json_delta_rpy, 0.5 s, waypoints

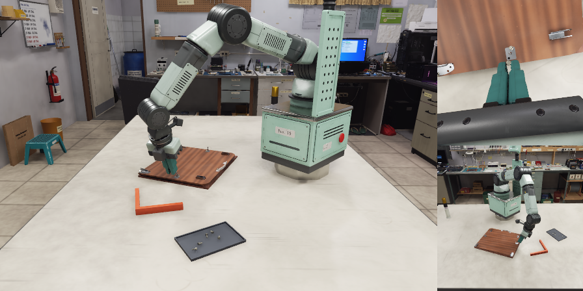R 224 421 56, 16 -36 -92, -91 -42 1, 6. Camera -596 1012 487, 67 -66 -33, -70 -72 1

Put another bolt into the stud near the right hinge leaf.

{"arm": {"position": {"x": 2.7, "y": -4.8, "z": -18.3}, "grip": 0.05}}
